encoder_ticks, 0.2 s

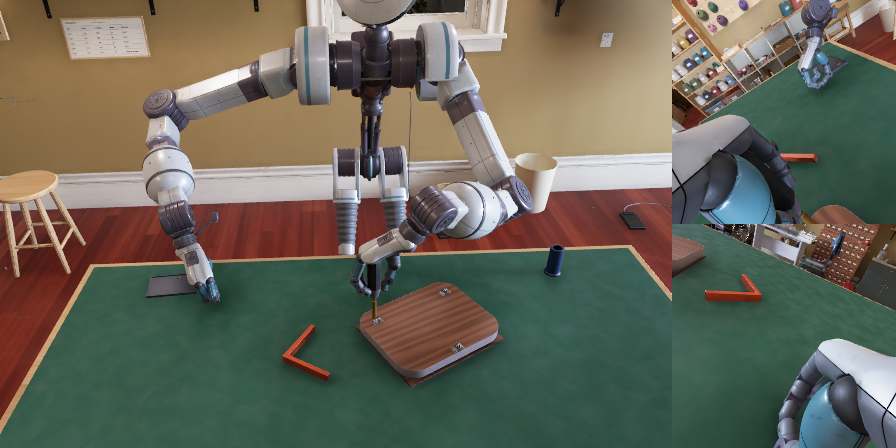R joints 2 74 -3 106 80 -35 2, 543 -486 772, -7 22 -97, 98 21 -3, 0, tips 24 49 133, 28 65 135, 9 55 83. L joints 69 20 -41 94 70 -84 -35, 709 -45 929, 0 -4 -100, -11 99 -4, 23, tips 23 -38 153, 34 -81 154, 9 -81 154. Torso joints 476. Base. Camera 1793 -144 1795, -85 0 -53, 2 100 -3
2069,2889,2016,3259,2955,1650,2072,0,24,49,133,28,65,135,9,55,83,2837,2273,1579,3113,2839,1097,1651,23,23,-38,153,34,-81,154,9,-81,154,476,0,0,2048

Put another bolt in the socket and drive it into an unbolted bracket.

2068,2889,2017,3259,2955,1651,2073,0,25,52,131,28,62,134,8,54,83,2834,2274,1578,3108,2840,1100,1645,8,24,-64,144,32,-68,150,8,-70,150,476,0,0,2048
